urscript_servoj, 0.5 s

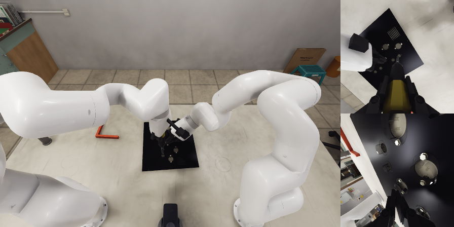R joints 15 23 13 130 70 46 -30, 397 2 42, -25 70 -67, -14 -71 -69, 7. L joints 23 -14 23 135 7 57 100, 332 42 198, 1 -2 -100, -86 51 -1, 33. Camera -82 0 806, 66 0 -75, 0 -100 0
servoj([0.2667, 0.3981, 0.2348, 2.2747, 1.2229, 0.7977, -0.5173]) # right
rq_move(236) # right
servoj([0.3935, -0.2383, 0.3986, 2.3643, 0.1185, 0.9876, 1.7497]) # left
rq_move(161) # left

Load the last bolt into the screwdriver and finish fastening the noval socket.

servoj([0.2631, 0.3573, 0.2286, 2.2887, 1.1999, 0.8190, -0.4625]) # right
rq_move(239) # right
servoj([0.3935, -0.2440, 0.3986, 2.3203, 0.1182, 1.0383, 1.7545]) # left
rq_move(255) # left
